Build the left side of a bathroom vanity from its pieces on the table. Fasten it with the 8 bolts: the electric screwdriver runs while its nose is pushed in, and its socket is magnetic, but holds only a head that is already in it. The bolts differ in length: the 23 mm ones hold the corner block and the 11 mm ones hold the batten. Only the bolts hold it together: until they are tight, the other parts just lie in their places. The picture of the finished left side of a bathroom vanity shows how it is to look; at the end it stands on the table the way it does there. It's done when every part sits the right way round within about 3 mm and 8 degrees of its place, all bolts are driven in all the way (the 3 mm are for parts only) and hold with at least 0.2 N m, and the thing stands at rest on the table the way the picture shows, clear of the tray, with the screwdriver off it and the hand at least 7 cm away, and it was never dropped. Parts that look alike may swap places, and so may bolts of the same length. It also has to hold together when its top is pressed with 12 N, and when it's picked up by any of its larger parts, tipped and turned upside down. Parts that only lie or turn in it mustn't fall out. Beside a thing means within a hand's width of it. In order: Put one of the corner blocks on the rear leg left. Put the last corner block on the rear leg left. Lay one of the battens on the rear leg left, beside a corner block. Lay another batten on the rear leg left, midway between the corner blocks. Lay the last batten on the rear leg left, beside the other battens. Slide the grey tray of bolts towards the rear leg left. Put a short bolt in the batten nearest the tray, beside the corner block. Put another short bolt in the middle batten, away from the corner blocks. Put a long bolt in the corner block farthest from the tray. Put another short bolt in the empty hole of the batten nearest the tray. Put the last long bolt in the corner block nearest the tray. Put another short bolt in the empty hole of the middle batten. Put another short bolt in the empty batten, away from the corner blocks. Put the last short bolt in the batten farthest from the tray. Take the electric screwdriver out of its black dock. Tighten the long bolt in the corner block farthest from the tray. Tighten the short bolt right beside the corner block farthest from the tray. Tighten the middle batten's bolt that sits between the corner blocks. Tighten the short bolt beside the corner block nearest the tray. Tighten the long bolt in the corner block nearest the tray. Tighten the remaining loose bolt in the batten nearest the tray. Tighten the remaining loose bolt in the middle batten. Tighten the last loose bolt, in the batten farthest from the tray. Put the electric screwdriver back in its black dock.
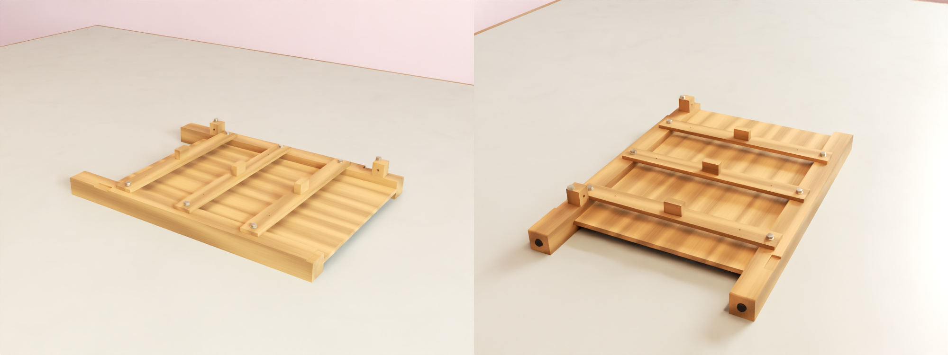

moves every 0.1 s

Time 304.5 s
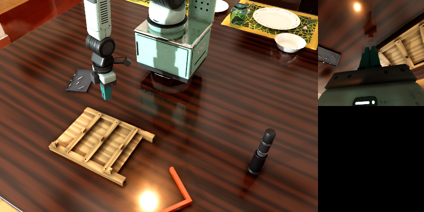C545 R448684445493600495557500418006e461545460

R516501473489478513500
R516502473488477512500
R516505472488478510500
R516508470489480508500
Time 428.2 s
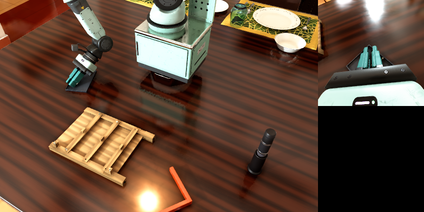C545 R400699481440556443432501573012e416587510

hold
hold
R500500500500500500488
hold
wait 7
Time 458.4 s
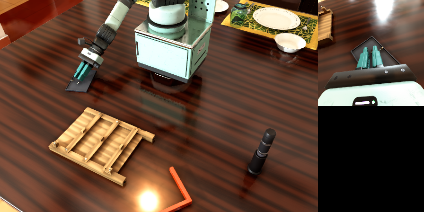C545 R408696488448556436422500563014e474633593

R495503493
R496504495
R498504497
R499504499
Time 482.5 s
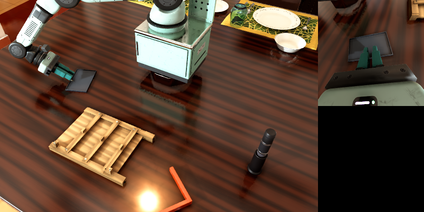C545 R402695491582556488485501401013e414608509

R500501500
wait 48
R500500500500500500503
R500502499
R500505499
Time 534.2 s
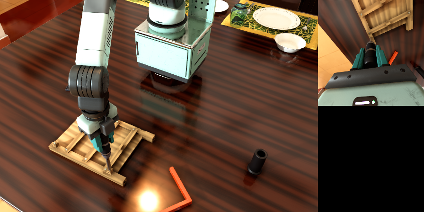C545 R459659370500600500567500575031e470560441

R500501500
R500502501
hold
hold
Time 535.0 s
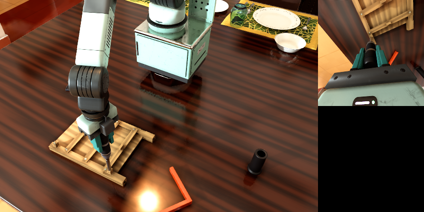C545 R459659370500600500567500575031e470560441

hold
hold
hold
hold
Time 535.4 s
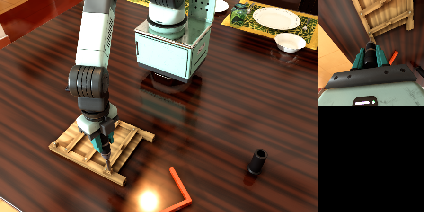C545 R459659370500600500567500575031e470560441

hold
hold
hold
hold
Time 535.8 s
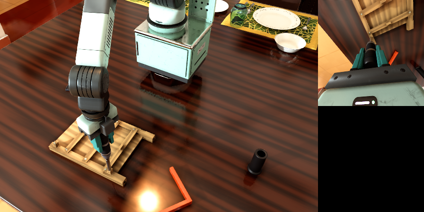C545 R459659370500600500567500575031e470560441

hold
hold
hold
hold
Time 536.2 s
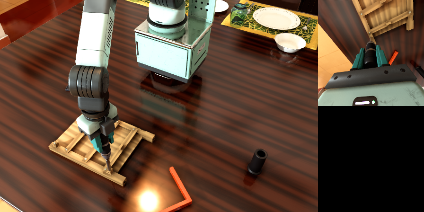C545 R459659370500600500567500575031e470560441

hold
hold
R500502501
R500503501
R499504500
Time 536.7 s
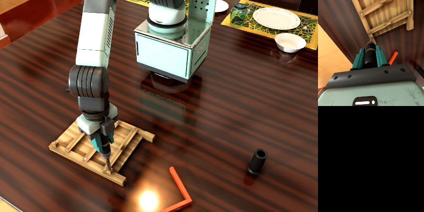C545 R459659370500600499567501575031e470560441

R499505500
hold
hold
hold
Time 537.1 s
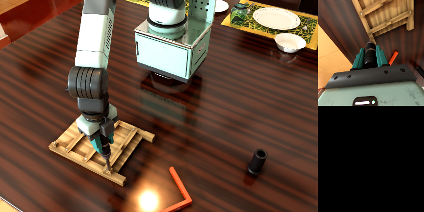C545 R459659370500600500566500575031e470560440

R500504501
hold
hold
hold
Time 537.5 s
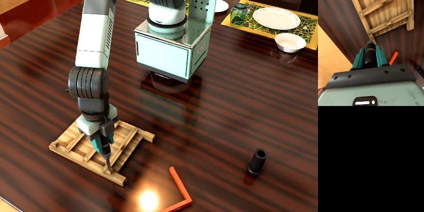C545 R459659370500600500567500575031e470560440

hold
hold
hold
hold
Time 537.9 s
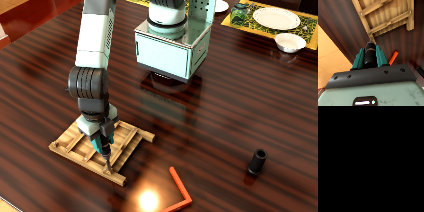C545 R459659370500600500566500575031e470560440

R500504500
hold
hold
hold
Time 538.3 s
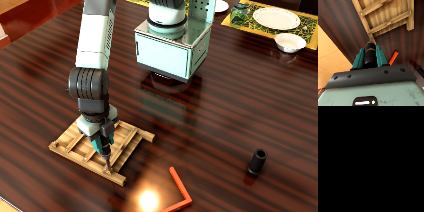C545 R459660370500600500566500575031e470561440

hold
hold
R500504501
hold
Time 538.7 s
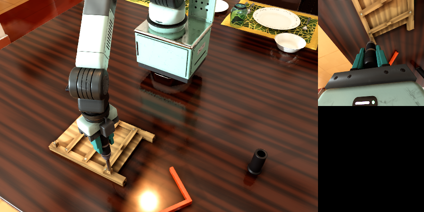C545 R459660370500600500566500575031e470561440

hold
hold
hold
hold
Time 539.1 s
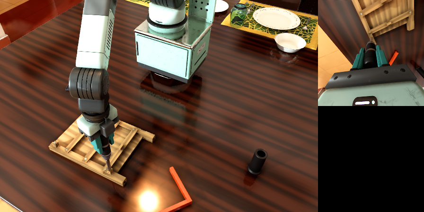C545 R459660370500600500566500575031e470560440

hold
hold
hold
R500504501
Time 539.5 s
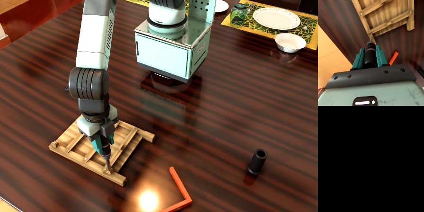C545 R459660370500600500566500575031e470560440

hold
hold
hold
hold
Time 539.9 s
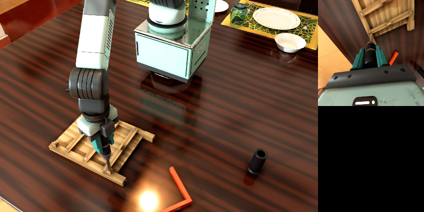C545 R459660370500600500566500575031e470560440

hold
R500504500
hold
hold
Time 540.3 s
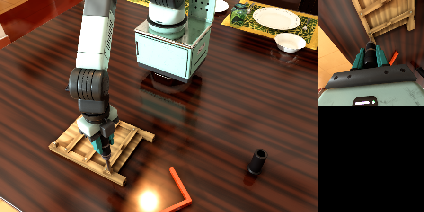C545 R459660370500600500566500575031e470561440

hold
hold
hold
R500504501
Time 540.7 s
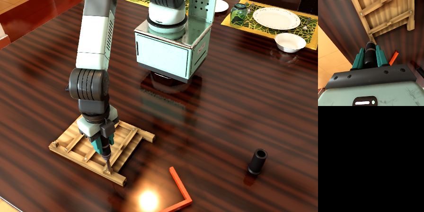C545 R459660370500600500566500575031e470561440

hold
hold
hold
hold
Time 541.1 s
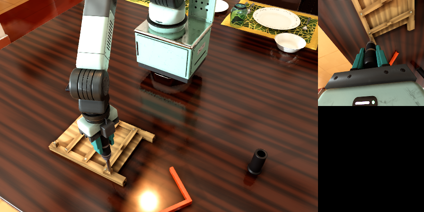C545 R459661370500600500566500575031e470561440

hold
hold
hold
hold
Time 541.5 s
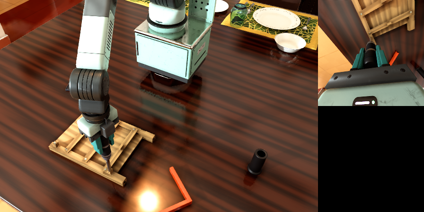C545 R459661370500600500566500575031e470561440

R500504500
hold
hold
hold
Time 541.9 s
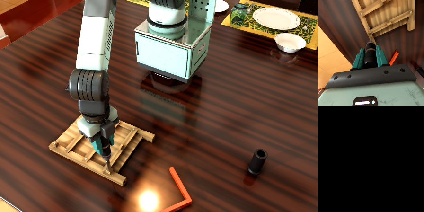C545 R459661370500600500566500575031e470561440

R500503501
hold
hold
Re503500498
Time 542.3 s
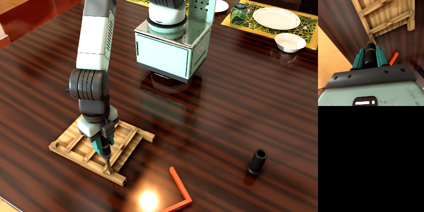C545 R459661370500600500566500575031e470561440

hold
hold
hold
hold
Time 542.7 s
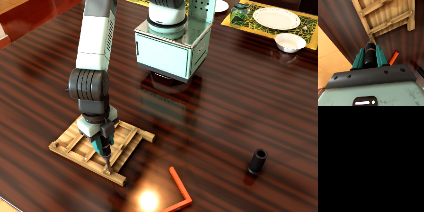C545 R459661370500600500566500575031e471561440

hold
hold
hold
hold
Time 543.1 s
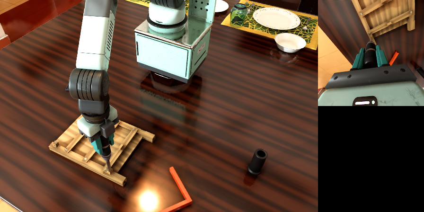C545 R459661370500600500567500575031e471561440

hold
hold
hold
hold
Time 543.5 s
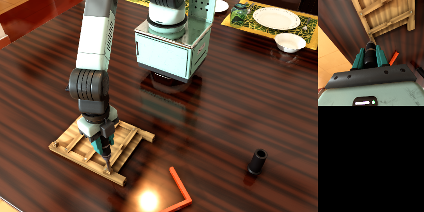C545 R459661370500600500567500575031e471561440

hold
hold
hold
hold
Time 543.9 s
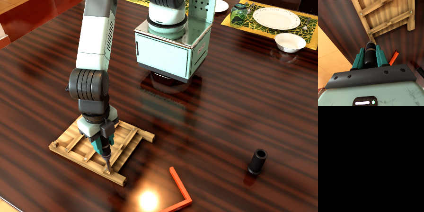C545 R459661370500600500567500575031e471561440

hold
hold
hold
hold
